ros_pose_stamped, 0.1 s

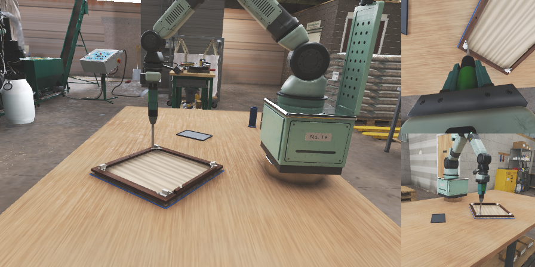R 507 -128 191, 0 1 -100, -9 100 0, 35. Camera 373 879 396, -4 -96 -29, -100 3 5
pose: {position: {x: 0.5067, y: -0.1278, z: 0.1911}, orientation: {x: -0.044, y: 0.999, z: 0.003, w: 0.001}}
gripper: {position: 0.0350}

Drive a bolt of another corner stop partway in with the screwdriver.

pose: {position: {x: 0.5067, y: -0.1292, z: 0.1911}, orientation: {x: -0.044, y: 0.999, z: 0.000, w: 0.000}}
gripper: {position: 0.0251}
